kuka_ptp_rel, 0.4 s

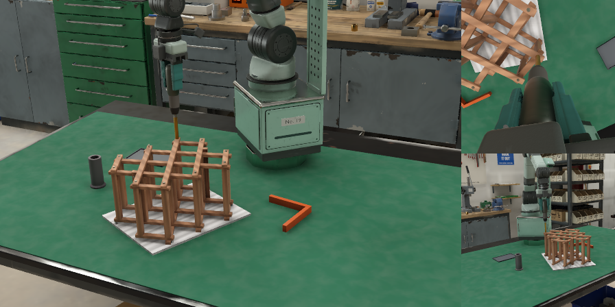R joints -14 12 11 117 -2 52 6, 354 129 336, 0 1 -100, 34 -94 -1, 34. Camera 739 1894 896, -27 -88 -40, -95 31 -3

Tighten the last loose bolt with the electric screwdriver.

PTP_REL {A1 0.12, A2 -0.95, A3 0.06, A4 -2.68, A5 0.31, A6 3.60, A7 -0.31}
GRIP(0.0)
